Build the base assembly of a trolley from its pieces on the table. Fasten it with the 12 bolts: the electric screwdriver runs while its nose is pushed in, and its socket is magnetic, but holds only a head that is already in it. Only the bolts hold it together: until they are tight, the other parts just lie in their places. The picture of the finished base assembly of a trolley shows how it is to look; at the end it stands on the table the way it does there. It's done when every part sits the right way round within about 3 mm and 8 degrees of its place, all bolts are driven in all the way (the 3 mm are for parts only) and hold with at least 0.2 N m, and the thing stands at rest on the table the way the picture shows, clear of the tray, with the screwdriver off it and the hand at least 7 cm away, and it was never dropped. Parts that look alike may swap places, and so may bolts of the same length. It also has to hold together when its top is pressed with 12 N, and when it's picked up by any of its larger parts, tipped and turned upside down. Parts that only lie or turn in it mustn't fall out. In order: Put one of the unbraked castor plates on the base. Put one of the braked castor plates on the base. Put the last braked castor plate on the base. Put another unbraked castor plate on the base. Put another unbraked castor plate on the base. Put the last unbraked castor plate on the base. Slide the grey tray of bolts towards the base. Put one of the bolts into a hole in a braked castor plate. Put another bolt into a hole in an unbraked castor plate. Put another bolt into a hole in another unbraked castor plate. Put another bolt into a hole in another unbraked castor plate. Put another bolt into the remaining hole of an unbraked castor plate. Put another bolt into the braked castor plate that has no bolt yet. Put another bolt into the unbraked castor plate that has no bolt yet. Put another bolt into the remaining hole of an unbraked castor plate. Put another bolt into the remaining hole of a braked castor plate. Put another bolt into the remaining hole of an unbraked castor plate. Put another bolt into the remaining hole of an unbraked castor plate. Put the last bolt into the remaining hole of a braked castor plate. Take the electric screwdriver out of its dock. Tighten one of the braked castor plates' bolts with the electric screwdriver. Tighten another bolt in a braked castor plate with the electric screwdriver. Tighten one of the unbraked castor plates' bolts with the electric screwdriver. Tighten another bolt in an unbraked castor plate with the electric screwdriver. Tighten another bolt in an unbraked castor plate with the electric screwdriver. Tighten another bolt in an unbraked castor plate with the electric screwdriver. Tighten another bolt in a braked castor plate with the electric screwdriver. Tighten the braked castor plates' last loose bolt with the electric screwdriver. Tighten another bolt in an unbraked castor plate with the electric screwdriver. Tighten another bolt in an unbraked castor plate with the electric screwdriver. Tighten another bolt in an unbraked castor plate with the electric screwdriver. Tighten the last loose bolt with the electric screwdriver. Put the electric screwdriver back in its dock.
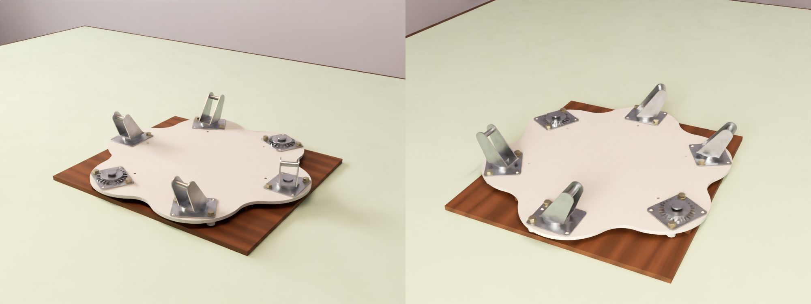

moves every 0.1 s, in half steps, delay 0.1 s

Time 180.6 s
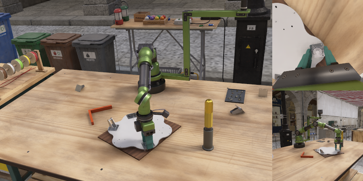C527 R491690495501600500528500404043e499610569

hold
hold
hold
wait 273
R500496500
R500488500
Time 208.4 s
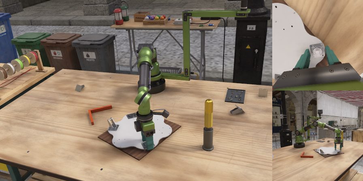C527 R491690495501600500528500404053e499610569

R500474500
R504458501
R509444506501500498500
R520440510500498494503
R537446516502498490500
